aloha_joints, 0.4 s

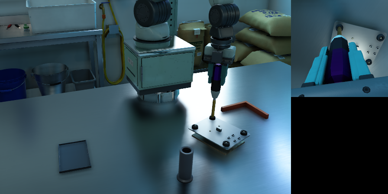R joints -28 26 -12 130 11 25 53, 342 79 953, 0 0 -100, 72 69 0, 32. Camera 1160 -483 1364, -84 30 -44, 34 94 -1
[-0.486, 0.449, -0.203, 2.268, 0.195, 0.442, 0.927, 0.34]

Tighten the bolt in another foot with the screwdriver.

[-0.475, 0.459, -0.193, 2.270, 0.204, 0.429, 0.916, 0.00]
